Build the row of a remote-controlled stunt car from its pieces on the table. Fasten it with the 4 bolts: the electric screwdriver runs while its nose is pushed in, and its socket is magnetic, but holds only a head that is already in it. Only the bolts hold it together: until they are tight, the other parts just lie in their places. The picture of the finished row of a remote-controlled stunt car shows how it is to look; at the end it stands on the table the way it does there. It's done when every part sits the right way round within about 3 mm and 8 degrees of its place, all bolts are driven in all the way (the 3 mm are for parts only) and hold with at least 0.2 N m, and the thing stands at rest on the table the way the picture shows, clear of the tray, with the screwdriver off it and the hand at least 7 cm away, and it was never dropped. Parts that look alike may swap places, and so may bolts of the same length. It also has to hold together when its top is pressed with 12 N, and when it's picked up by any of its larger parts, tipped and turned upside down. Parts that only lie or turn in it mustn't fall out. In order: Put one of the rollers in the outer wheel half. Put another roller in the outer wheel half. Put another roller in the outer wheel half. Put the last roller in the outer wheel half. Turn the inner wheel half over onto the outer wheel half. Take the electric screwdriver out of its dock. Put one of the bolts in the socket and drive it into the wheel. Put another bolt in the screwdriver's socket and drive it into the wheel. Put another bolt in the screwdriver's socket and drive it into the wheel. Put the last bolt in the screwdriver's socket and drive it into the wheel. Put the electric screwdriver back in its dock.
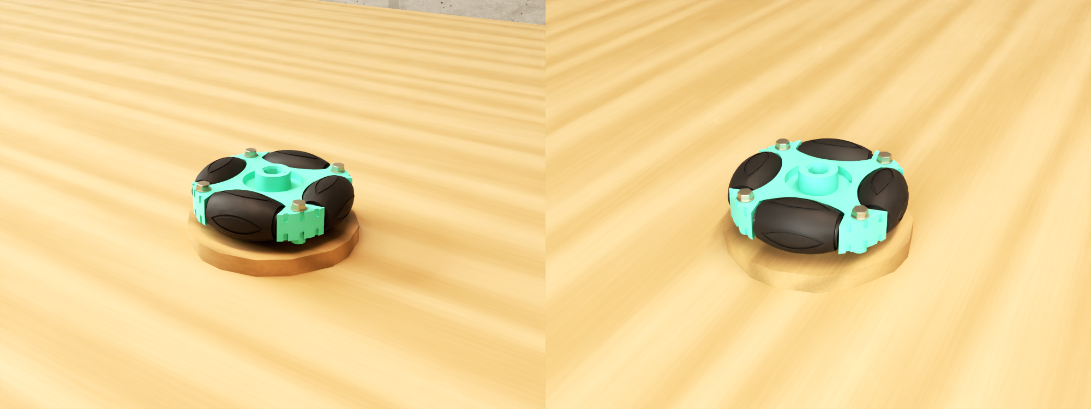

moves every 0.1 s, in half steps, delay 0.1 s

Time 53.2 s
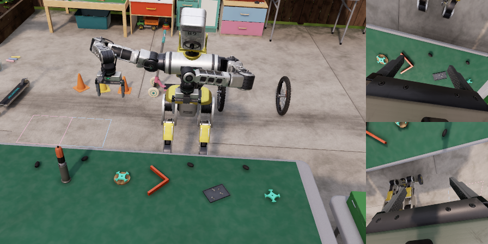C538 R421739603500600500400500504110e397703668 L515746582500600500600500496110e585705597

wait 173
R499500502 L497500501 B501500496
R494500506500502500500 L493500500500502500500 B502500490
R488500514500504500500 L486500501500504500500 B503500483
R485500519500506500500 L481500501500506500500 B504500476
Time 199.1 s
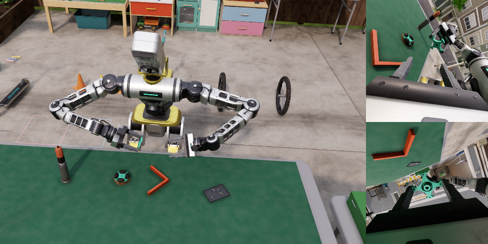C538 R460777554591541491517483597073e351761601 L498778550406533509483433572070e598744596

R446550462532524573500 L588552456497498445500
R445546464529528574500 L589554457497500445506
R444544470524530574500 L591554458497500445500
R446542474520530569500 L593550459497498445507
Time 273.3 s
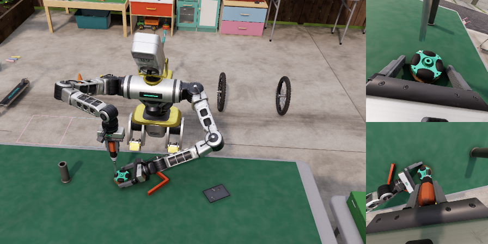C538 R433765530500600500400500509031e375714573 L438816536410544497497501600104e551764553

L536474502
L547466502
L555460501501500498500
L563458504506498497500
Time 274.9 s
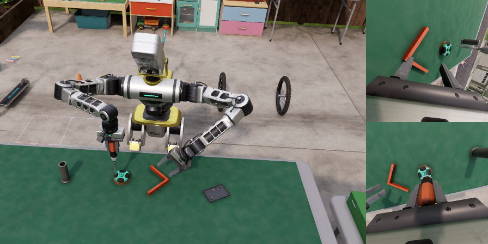C538 R433765530500600500400500509031e375714573 L493797533433574497426434515061e581721570

L569510489551434479493e519506520
L569508489547432479500e520514521
L569510491545432478493e520520521
L569510491542428478500e520526521
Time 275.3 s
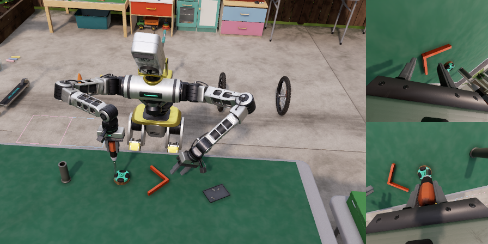C538 R433765530500600500400500509031e375713573 L508799530448585497425453454047e585723575

L571506492540426479492e520528521
L572504491535426479500e517524519
L573504489531424478493
L570504490529422477500e507504511
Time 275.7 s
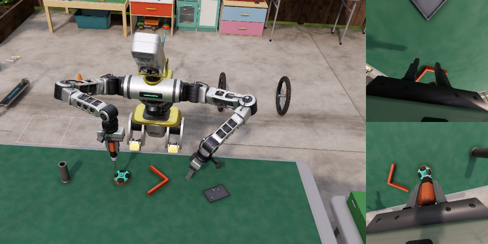C538 R433765530500600500400500509031e375714573 L524800528464593498459482410032e590728580

L573502489526420478493
L575506490522420478500e507508511
L578508489517420478493
L576510493515420478500
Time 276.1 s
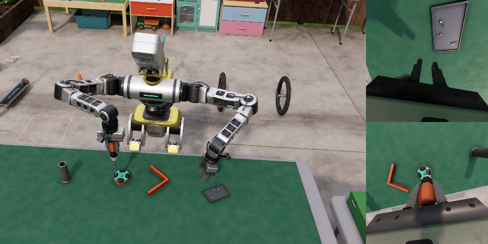C538 R433765530500600500400500509031e375714573 L543801525484599499525503403018e592730583

L570510494510424478494
L561516494506434481500
L548522493504446486500
L531526495502466489500
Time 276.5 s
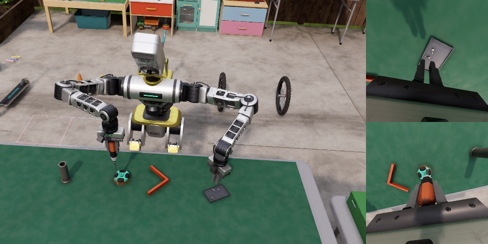C538 R433765530500600500400500509031e375714573 L556804523497600499566502425012e592730584

L516526496501482494500e499516495
L505522499
L502516501
L500508500
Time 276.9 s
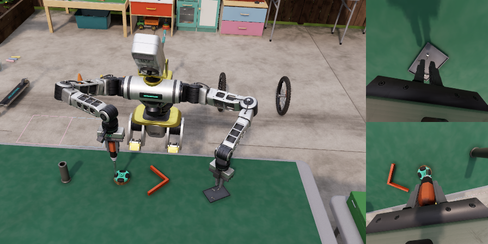C538 R433765530500600500400500509031e375714573 L559809522500600500576500434012e592733583

hold
hold
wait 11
L500504500
L501512503
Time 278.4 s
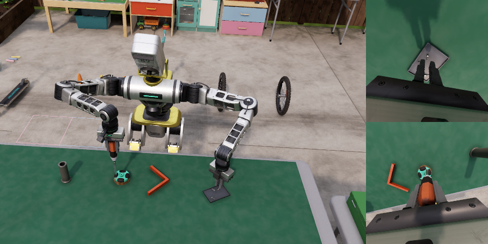C538 R433765530500600500400500509031e375714573 L559810522500600500575500434012e592733582

L502522504e498494496
L500528504e491478488
L499524502e489476487
L500520500
